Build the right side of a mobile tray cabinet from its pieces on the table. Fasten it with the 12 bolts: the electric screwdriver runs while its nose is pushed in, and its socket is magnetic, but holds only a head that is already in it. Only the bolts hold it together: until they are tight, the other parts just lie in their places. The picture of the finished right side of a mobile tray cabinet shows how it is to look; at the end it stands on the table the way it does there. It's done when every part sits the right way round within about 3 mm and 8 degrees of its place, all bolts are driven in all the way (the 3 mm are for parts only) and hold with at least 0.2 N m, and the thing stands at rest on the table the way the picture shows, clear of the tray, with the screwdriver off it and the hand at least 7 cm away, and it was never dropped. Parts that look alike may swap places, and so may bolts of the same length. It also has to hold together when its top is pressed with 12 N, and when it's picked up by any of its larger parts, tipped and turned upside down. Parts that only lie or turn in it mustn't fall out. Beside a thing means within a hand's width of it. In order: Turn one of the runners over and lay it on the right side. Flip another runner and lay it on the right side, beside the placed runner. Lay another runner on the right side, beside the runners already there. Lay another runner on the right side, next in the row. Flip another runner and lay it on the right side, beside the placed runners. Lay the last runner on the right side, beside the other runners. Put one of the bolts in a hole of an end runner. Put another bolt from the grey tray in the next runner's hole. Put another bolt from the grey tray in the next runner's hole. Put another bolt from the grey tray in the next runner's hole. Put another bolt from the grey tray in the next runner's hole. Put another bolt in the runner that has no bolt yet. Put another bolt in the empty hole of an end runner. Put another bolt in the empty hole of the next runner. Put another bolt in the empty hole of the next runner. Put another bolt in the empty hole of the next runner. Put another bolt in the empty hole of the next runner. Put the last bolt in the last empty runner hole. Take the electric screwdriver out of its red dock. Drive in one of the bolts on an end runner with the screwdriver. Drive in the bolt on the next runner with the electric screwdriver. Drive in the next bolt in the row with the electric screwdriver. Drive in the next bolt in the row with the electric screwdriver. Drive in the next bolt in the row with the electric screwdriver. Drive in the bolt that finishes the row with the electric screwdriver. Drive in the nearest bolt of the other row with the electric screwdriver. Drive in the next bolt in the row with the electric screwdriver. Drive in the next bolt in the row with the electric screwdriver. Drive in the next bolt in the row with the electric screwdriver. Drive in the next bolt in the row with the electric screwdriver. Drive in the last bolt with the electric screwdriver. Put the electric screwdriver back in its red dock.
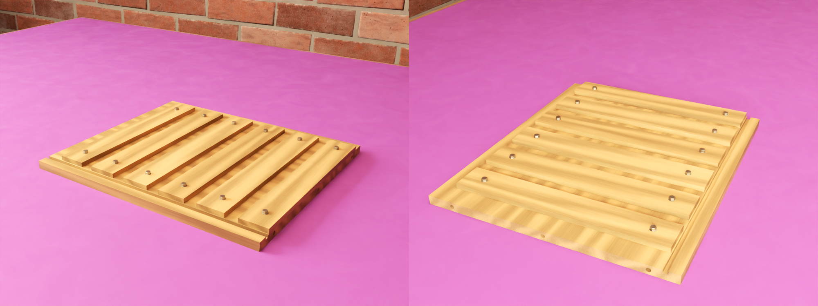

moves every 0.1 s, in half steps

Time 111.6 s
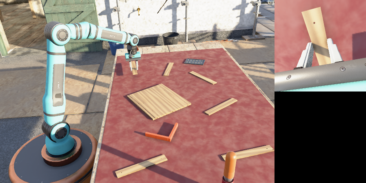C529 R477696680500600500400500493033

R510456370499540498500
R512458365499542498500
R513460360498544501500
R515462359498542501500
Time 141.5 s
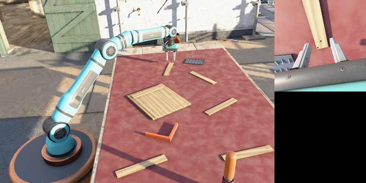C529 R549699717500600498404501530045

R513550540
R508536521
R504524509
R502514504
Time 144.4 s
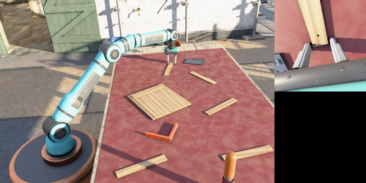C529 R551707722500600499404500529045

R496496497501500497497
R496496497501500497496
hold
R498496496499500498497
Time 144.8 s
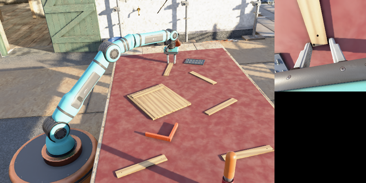C529 R551707722500600499404501529038

hold
R498496496500500500497
hold
R496496497500500500497
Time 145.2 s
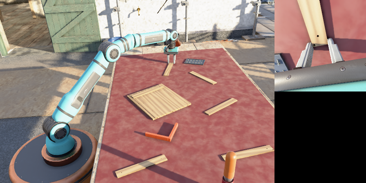C529 R551707722500600499404501529034

R497496499
hold
hold
hold
R499496498500500500496
R499496498500500500509
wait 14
R497494499
R496478497
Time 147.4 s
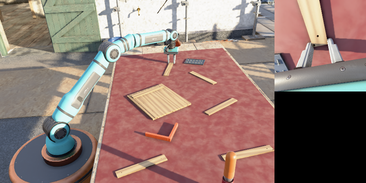C529 R551707722500600499404501529034

R498456496
R500422496
R502392495
R502374495502500499500
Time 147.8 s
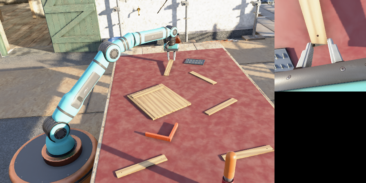C529 R551700722500600499404501529034

R497366495504500498500
R496364497510500497500
R496364500517500494500
R496368500525500492500
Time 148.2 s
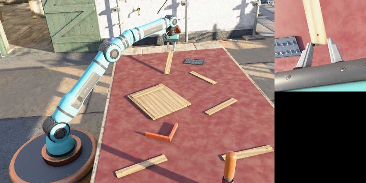C529 R551680722501600502404501530034

R496372497532500489500
R496380497540500487500
R496390497548500485500
R496410500550500484500
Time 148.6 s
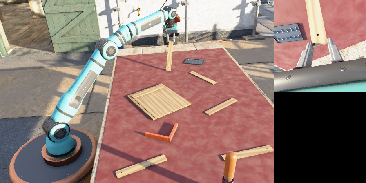C529 R551661722507598519404501530034

R495432498552500483500
R496454496550502484500
R496468493550502484500
R496476491548502485500
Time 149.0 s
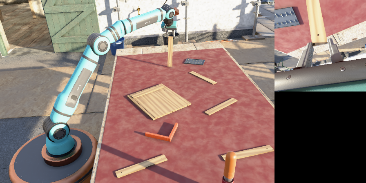C529 R551651722515587547404500530034

R495480485548500483500
R489486472548500483500
R482492455548500483500
R476500429540502487500
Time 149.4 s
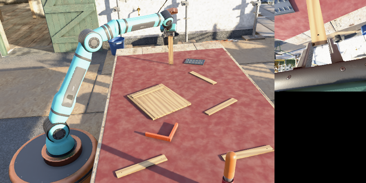C529 R549649719521571568404501529034

R471506409529502490500
R467516392510502497500
R460522383492500502500
R458534378475500508500
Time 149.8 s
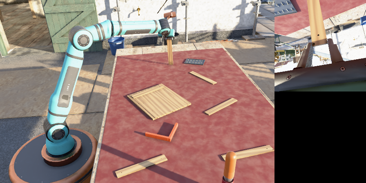C529 R545651704524562575405501530034

R456546379461500512500
R460556382454500516500
R465562388450500516500
R467570392448500517500
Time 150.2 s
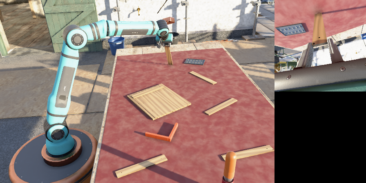C529 R539657688520575563405501530034

R468574393448500517500
R467584396448500517500
R467592402448500517500
R472602416448500517500
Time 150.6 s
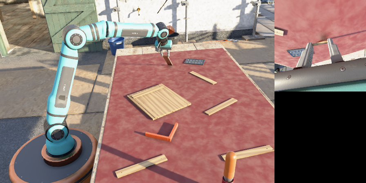C529 R534672670512592538404501529034

R478606428448500517500
R482610440450500516500
R486612449452500515500
R488608461461500512500
